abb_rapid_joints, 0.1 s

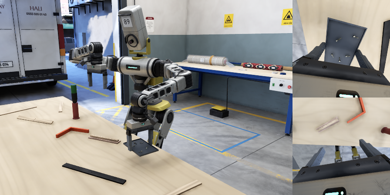R joints 104 16 -82 93 -76 101 -101, 405 -12 1044, 1 0 -100, 0 -100 0, 110. L joints 86 52 -97 67 92 -80 -94, 526 390 839, 0 0 -100, 94 -34 0, 96. Torso joints 363. Base. Camera 1305 1023 1306, -77 -59 -24, -61 79 -1
T_ROB_R: MoveAbsJ [104.3,16.2,-81.9,93.2,-75.6,101.1,-100.8], vmax, fine, tool0;
T_ROB_R: g_MoveTo 110.0;
T_ROB_L: MoveAbsJ [85.7,52.1,-96.9,67.3,91.6,-79.8,-94.3], vmax, fine, tool0;
T_ROB_L: g_MoveTo 95.8;
Set_torso [363.4];
Set_base [0.0,0.0,0.0];

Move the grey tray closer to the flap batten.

T_ROB_R: MoveAbsJ [104.4,16.3,-81.8,93.3,-75.5,101.3,-100.7], vmax, fine, tool0;
T_ROB_L: MoveAbsJ [86.4,49.3,-98.3,69.5,91.8,-78.5,-96.9], vmax, fine, tool0;
T_ROB_L: g_MoveTo 85.7;
Set_torso [361.9];
